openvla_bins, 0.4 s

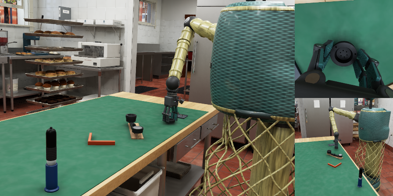R 146 132 1889, -6 98 20, -74 9 -67, 64. Base. Camera 523, 5 -98 -20

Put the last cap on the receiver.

112 111 99 130 91 120 123 128 128 128
